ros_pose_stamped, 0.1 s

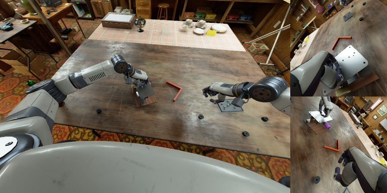R 452 -290 154, 0 0 -100, 77 64 0, 6, tips 18 32 106, 18 62 108, 6 43 74, -10 40 66, -21 39 59. L 531 91 97, -1 0 -100, -44 90 1, 0, tips 19 -37 107, 19 -56 107, 6 -45 63, -10 -43 56, -22 -42 51. Base. Head 8 57. Camera 120 10 620, 54 8 -84, 14 -99 0
right_pose: {position: {x: 0.4518, y: -0.2897, z: 0.1536}, orientation: {x: 0.424, y: 0.905, z: -0.002, w: 0.002}}
right_gripper: {position: 0.0063}
right_thumb: {thumb_x: 0.0179, thumb_y: 0.0315, thumb_z: 0.1064}
right_index: {index_x: 0.0181, index_y: 0.0624, index_z: 0.1081}
right_middle: {middle_x: 0.0061, middle_y: 0.0432, middle_z: 0.0745}
right_ring: {ring_x: -0.0099, ring_y: 0.0400, ring_z: 0.0658}
right_little: {little_x: -0.0213, little_y: 0.0390, little_z: 0.0592}
left_pose: {position: {x: 0.5312, y: 0.0910, z: 0.0969}, orientation: {x: 0.228, y: -0.974, z: -0.002, w: 0.002}}
left_gripper: {position: 0.0000}
left_thumb: {thumb_x: 0.0185, thumb_y: -0.0372, thumb_z: 0.1065}
left_index: {index_x: 0.0187, index_y: -0.0557, index_z: 0.1070}
left_middle: {middle_x: 0.0063, middle_y: -0.0448, middle_z: 0.0628}
left_ring: {ring_x: -0.0101, ring_y: -0.0434, ring_z: 0.0558}
left_little: {little_x: -0.0218, little_y: -0.0420, little_z: 0.0510}
base: {forward: 0.0000, left: 0.0000, turn_left: 0.000}
head: {pan: 0.141, tilt: 0.995}

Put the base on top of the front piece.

right_pose: {position: {x: 0.4517, y: -0.2900, z: 0.1537}, orientation: {x: 0.425, y: 0.905, z: -0.002, w: 0.002}}
right_gripper: {position: 0.0066}
right_thumb: {thumb_x: 0.0181, thumb_y: 0.0313, thumb_z: 0.1067}
right_middle: {middle_x: 0.0061, middle_y: 0.0433, middle_z: 0.0747}
right_ring: {ring_x: -0.0100, ring_y: 0.0399, ring_z: 0.0656}
right_little: {little_x: -0.0214, little_y: 0.0390, little_z: 0.0594}
left_pose: {position: {x: 0.5312, y: 0.0909, z: 0.0960}, orientation: {x: 0.228, y: -0.974, z: -0.002, w: 0.002}}
left_thumb: {thumb_x: 0.0213, thumb_y: -0.0555, thumb_z: 0.0959}
left_index: {index_x: 0.0237, index_y: -0.0377, index_z: 0.0901}
left_middle: {middle_x: 0.0063, middle_y: -0.0449, middle_z: 0.0628}
left_ring: {ring_x: -0.0102, ring_y: -0.0437, ring_z: 0.0556}
left_little: {little_x: -0.0212, little_y: -0.0412, little_z: 0.0516}
base: {forward: 0.0000, left: 0.0001, turn_left: 0.000}
